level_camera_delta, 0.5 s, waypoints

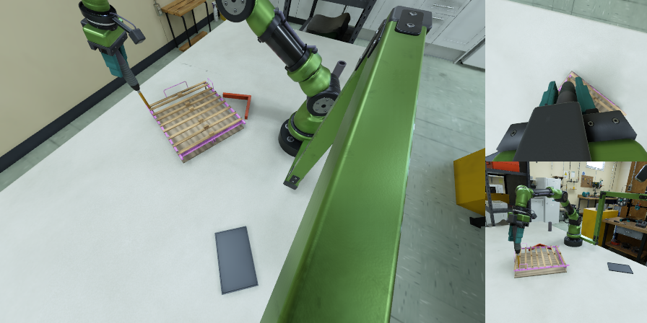R -383 304 497, -32 95 4, 11 0 99, 35. Camera 528, 0 88 47, 100 0 0

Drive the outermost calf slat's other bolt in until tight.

R502495505500500500465
